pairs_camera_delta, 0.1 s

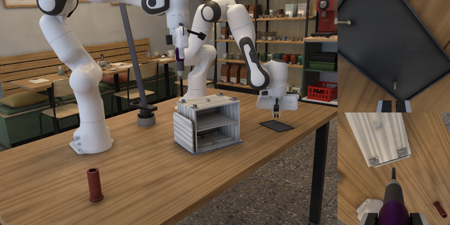R 47 -234 1311, 7 95 30, 14 29 -95, 36. L 556 14 1672, 6 95 30, -94 -5 33, 5. Camera 1343, -6 -95 -30

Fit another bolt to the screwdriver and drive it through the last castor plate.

R: position x=+0 y=-1 z=+0 grip=-10 | L: position x=+0 y=+1 z=+0 rotation rx=+0.3 ry=+0.1 rz=-0.1 grip=+3
